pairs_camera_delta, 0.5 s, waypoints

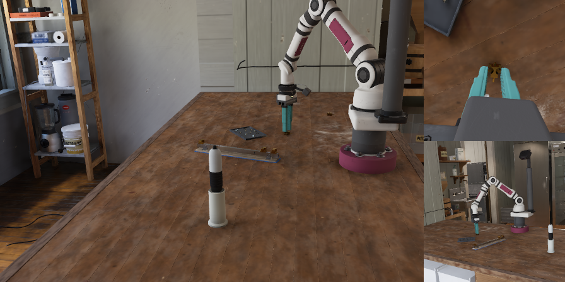R 297 -52 1706, 4 95 30, 67 -25 70, 19. Camera 516, -4 -95 -31

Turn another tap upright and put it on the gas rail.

position x=+2 y=+10 z=+3 rotation rx=+0.0 ry=+0.0 rz=+0.0 grip=-1
